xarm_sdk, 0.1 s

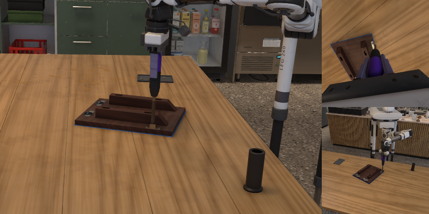R 680 -122 199, 0 -1 -100, 70 71 -1, 31. Base. Camera 1482 1165 591, -51 -80 -31, -85 53 5
arm.set_servo_cartesian([679.8, -122.1, 199.0, -179.6, 0.4, 135.6])
arm.set_gripper_position(242)
base.move(0.0, 0.0, 0.0)

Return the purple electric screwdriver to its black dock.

arm.set_servo_cartesian([675.4, -81.2, 208.0, -179.4, -0.1, 126.1])
arm.set_gripper_position(3)
